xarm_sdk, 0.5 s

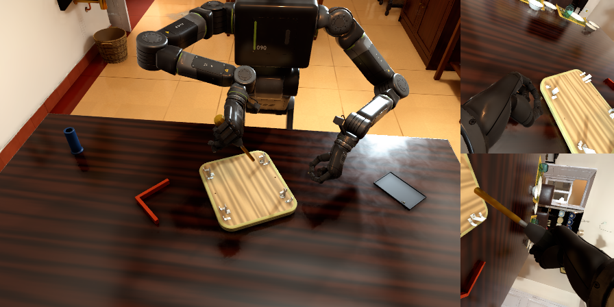R 548 -158 262, 47 -69 -55, 85 53 5, 0, tips 16 52 119, 25 51 126, 5 39 119, -10 38 73, -22 36 70. L 469 145 88, 1 -79 -62, -95 -20 25, 0, tips 18 -40 106, 20 -53 107, 6 -45 64, -10 -43 57, -22 -41 52. Base. Camera 1299 -29 943, -73 -8 -68, -10 99 -1
right.set_servo_cartesian([547.9, -157.9, 262.1, 174.8, 56.6, 117.8])
right.set_gripper_position(0)
right.move_thumb(16.1, 52.1, 119.1)
right.move_index(24.7, 50.6, 125.8)
right.move_middle(5.0, 38.8, 119.2)
right.move_ring(-9.8, 38.2, 73.1)
right.move_little(-21.8, 36.5, 70.5)
left.set_servo_cartesian([469.1, 144.5, 88.4, 158.3, -48.5, -61.3])
left.set_gripper_position(0)
left.move_thumb(17.9, -40.3, 105.8)
left.move_index(19.5, -53.1, 107.4)
left.move_middle(6.3, -44.7, 64.3)
left.move_ring(-10.0, -42.5, 57.3)
left.move_little(-21.7, -41.4, 52.2)
base.move(0.0, 0.0, 0.0)

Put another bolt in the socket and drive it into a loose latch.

right.set_servo_cartesian([547.6, -157.8, 262.8, 174.7, 56.1, 117.7])
right.move_thumb(27.3, 69.2, 109.0)
right.move_index(17.7, 30.3, 116.1)
right.move_middle(5.0, 37.6, 118.5)
right.move_ring(-10.0, 39.9, 65.6)
right.move_little(-21.4, 38.7, 59.6)
left.set_servo_cartesian([484.9, 32.1, 118.5, 148.1, -62.9, -61.7])
left.move_thumb(18.5, -43.1, 104.6)
left.move_index(20.0, -50.1, 105.4)
left.move_middle(6.3, -44.7, 64.2)
left.move_ring(-10.7, -42.2, 57.6)
left.move_little(-21.3, -41.4, 52.1)
base.move(0.0, 0.1, 0.0)
